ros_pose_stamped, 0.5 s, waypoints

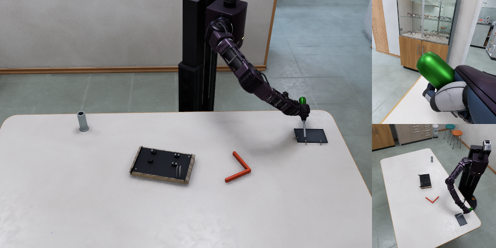R 507 -23 57, -27 53 -81, 81 57 11, 0, tips 30 54 86, 17 31 58, 4 29 58, -8 26 54, -18 25 52. Base. Camera 819 -1646 1328, -39 64 -66, 85 53 1
pose: {position: {x: 0.5074, y: -0.0227, z: 0.0567}, orientation: {x: -0.422, y: -0.852, z: -0.186, w: 0.248}}
gripper: {position: 0.0000}
thumb: {thumb_x: 0.0296, thumb_y: 0.0536, thumb_z: 0.0863}
index: {index_x: 0.0167, index_y: 0.0305, index_z: 0.0579}
middle: {middle_x: 0.0043, middle_y: 0.0292, middle_z: 0.0577}
ring: {ring_x: -0.0076, ring_y: 0.0263, ring_z: 0.0539}
little: {little_x: -0.0179, little_y: 0.0253, little_z: 0.0521}
base: {forward: 0.0000, left: 0.0000, turn_left: 0.000}

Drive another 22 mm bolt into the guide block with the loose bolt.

pose: {position: {x: 0.5133, y: -0.0239, z: 0.0470}, orientation: {x: -0.418, y: -0.857, z: -0.178, w: 0.246}}
thumb: {thumb_x: 0.0287, thumb_y: 0.0552, thumb_z: 0.0846}
index: {index_x: 0.0174, index_y: 0.0394, index_z: 0.0459}
middle: {middle_x: 0.0043, middle_y: 0.0402, middle_z: 0.0507}
ring: {ring_x: -0.0087, ring_y: 0.0364, ring_z: 0.0463}
little: {little_x: -0.0172, little_y: 0.0333, little_z: 0.0384}
